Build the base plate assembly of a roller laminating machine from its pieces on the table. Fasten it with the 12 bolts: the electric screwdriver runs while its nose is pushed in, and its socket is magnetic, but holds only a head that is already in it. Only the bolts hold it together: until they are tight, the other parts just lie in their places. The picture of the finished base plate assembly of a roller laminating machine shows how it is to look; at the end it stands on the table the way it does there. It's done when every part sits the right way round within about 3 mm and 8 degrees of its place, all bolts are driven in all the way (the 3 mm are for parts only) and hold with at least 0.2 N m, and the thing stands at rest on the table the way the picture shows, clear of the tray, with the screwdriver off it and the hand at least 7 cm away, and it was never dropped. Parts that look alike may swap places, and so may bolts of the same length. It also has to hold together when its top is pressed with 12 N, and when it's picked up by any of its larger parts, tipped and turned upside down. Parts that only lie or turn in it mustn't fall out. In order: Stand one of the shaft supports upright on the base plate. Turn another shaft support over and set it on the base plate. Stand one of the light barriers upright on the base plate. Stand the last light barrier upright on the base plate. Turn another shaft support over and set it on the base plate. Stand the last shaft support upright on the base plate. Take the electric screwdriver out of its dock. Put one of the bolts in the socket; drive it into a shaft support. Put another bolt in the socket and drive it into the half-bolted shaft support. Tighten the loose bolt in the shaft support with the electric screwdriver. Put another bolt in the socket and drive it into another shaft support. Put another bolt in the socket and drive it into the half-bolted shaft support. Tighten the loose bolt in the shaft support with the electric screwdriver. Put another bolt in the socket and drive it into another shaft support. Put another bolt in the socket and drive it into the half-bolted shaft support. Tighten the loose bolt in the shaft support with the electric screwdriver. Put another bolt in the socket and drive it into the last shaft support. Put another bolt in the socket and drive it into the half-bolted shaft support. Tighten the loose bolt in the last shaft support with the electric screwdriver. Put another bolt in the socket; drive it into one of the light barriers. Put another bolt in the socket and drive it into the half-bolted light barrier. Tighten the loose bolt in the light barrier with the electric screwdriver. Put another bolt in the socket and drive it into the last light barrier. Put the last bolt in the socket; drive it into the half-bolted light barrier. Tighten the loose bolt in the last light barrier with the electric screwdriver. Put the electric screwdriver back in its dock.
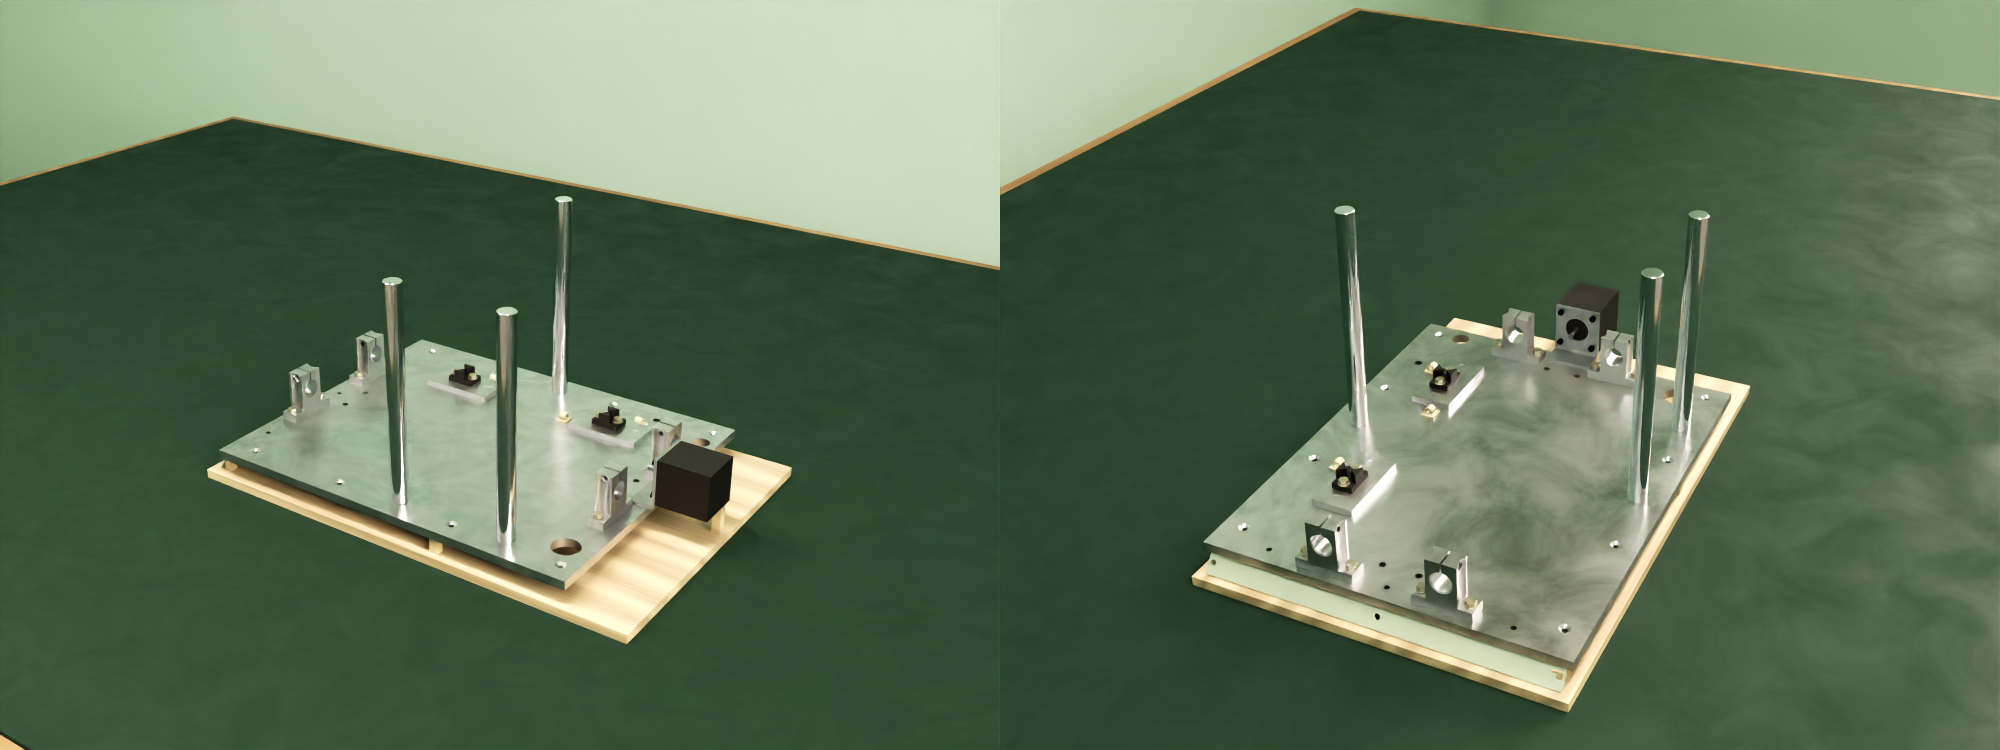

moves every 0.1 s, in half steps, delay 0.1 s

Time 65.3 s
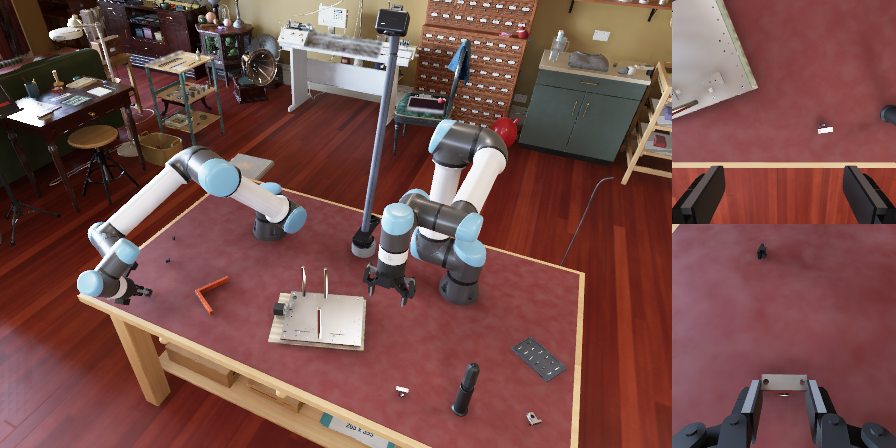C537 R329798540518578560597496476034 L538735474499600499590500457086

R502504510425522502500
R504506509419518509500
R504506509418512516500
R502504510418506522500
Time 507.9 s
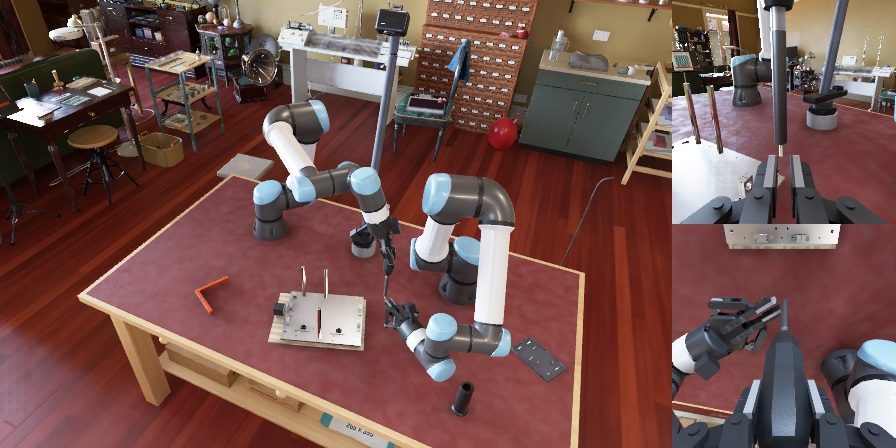C537 R544730514533594496510501600032 L547777507458506591591502542010

R459522510 L543498478484498513500
R449534512 L551496482479498517500
R440546516 L554494485475498519500
R441554515500500500500 L559492485471500518500
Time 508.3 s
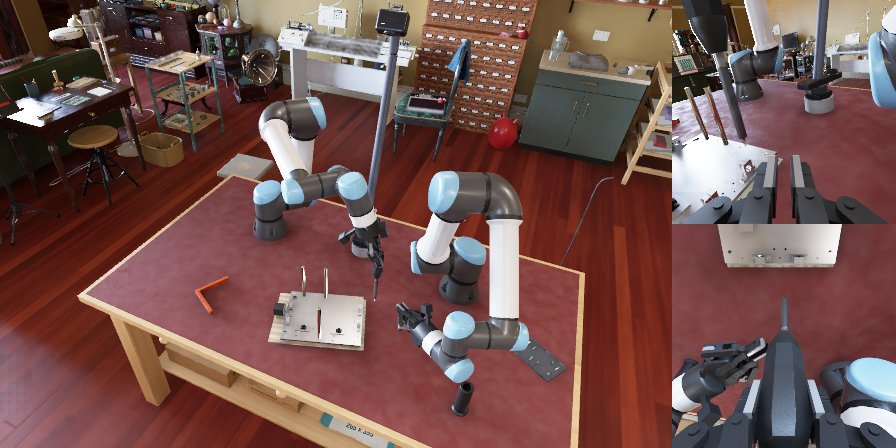C537 R534737516533594496510501600032 L557776502455513588589518542010

R451556511 L560492484469502519500
R467550509 L559496485471502518500
R481544506 L560496484471502518500
R492536501500500500500 L559498485470502516500
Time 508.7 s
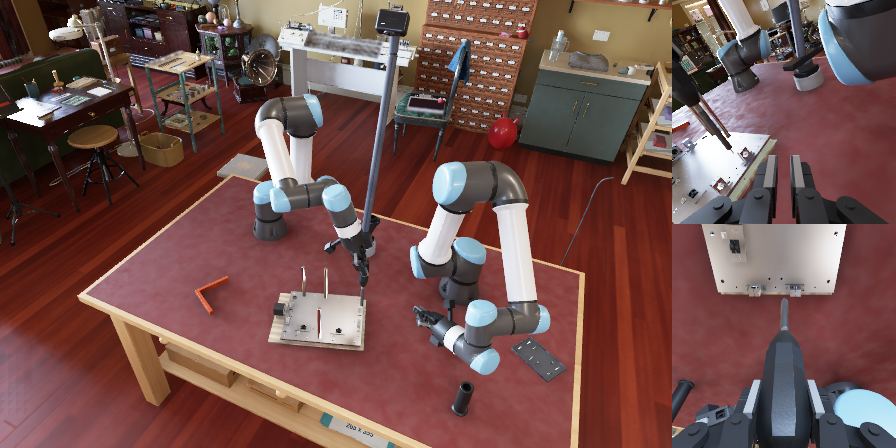C537 R525749518534594496510501600032 L571775499452526584585539536010

R496528501 L559500485470504516500
R498520501 L560500484467504515500
R500512500 L560500484467504513500
R500506500 L560502484467506513500
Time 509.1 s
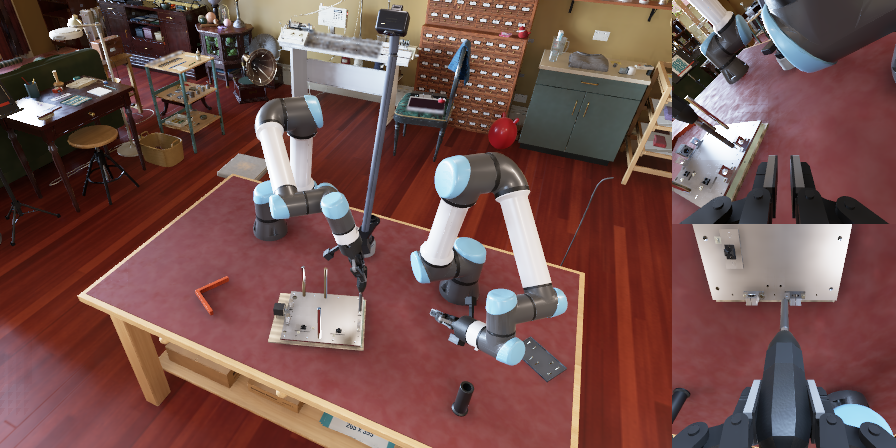C537 R524755518534594496510500600032 L584775495449539577579557523010

L560504484468508513500
L558504483468508511500
L560506482467508509500
L560508482468508506500
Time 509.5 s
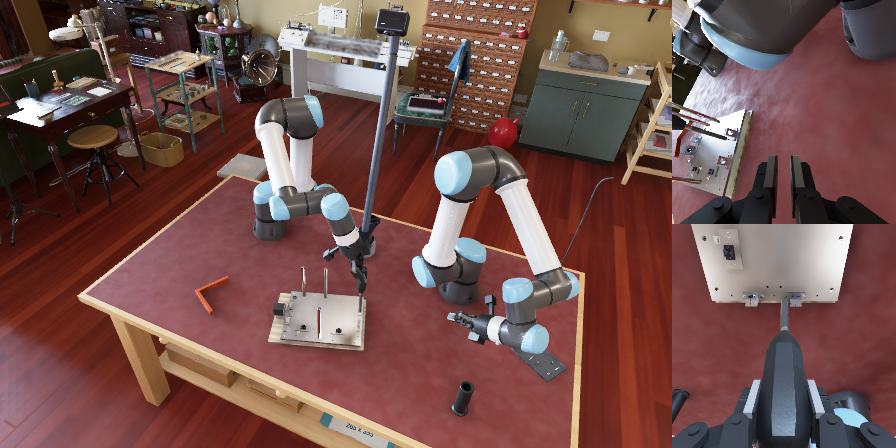C537 R524756518534594496510500600032 L598775491448552568574568504010

L562508483465508505500
L559510485465510505500
L558512483467510503500
L558512483468512500500
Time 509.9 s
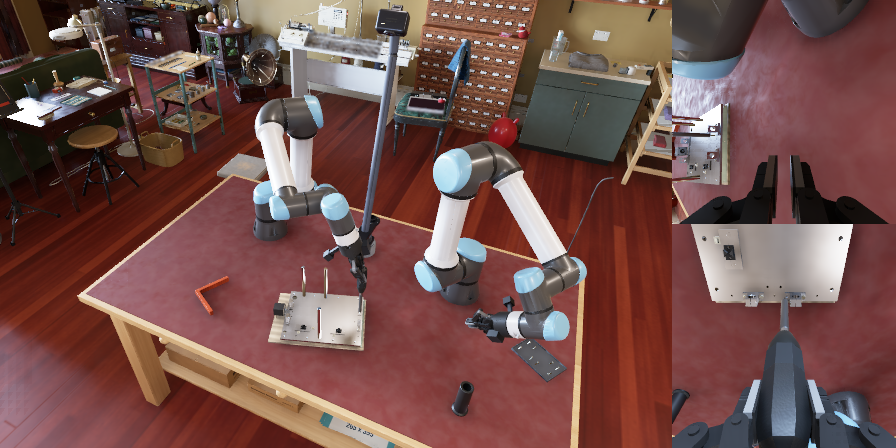C537 R524755518534594496510500600032 L611777488449566556570569482010

L562514482465512499500
L560516482467512498500
L559518485468514496500
L558518483467514494500
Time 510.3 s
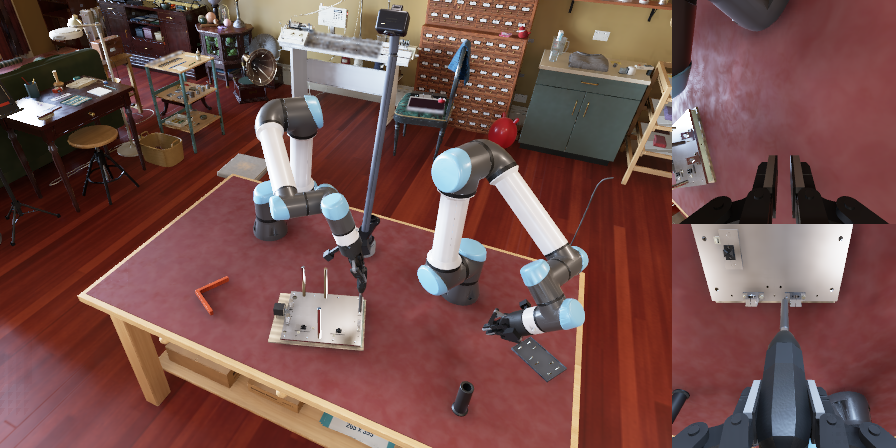C537 R524755518534594496510500600032 L625781484454578542567562459010

L558520483468516491500
L558522483470516489500
L558524483469516487500
L558526483471516486500
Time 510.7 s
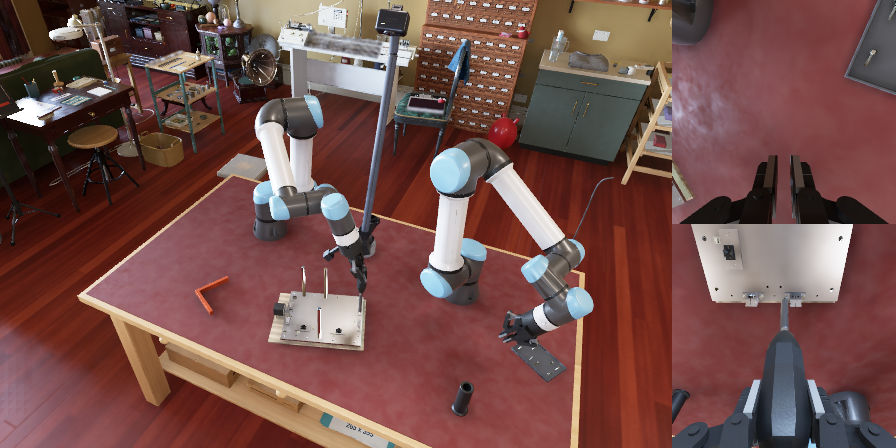C537 R524755518534594496510500600032 L638785480463589528565546439010

L558526483474518483500
L556528484475518480500
L554530485477518479500
L554532485478518477500
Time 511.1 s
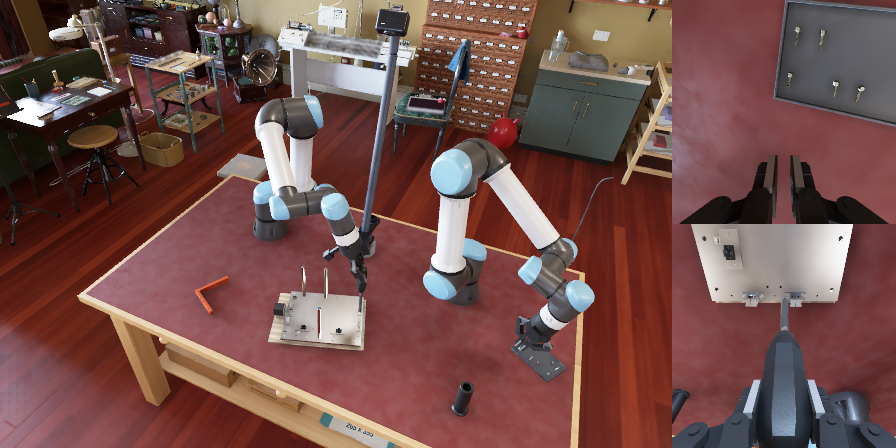C537 R524755518534594496510501600032 L651791477477596514559525424010

L552532483481516475500
L546534486484516476500
L537536489487514479500
L525532492491508484500
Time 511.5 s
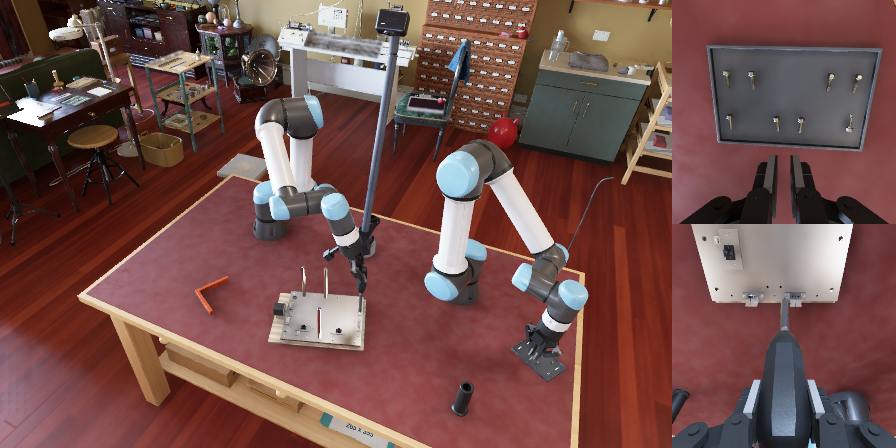C537 R524755518534594496510501600032 L662798474494600503552506415010

L513528495494504491500
L506522498
L502516499
L500508500499500498500
